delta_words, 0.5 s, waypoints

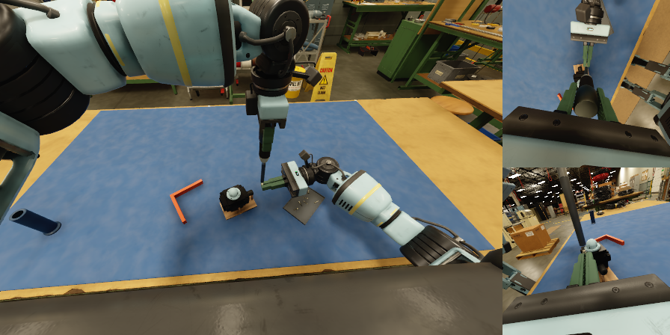R 45 457 307, -97 11 -21, -21 0 98, 2. L 34 262 305, 0 100 0, 8 0 -100, 35. Base. Head -4 50. Camera 1342, 0 77 64, 100 0 0

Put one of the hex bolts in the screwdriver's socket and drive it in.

R right 0 close 2 L right 1 down 11 tipaway 0 close 35 B500500500
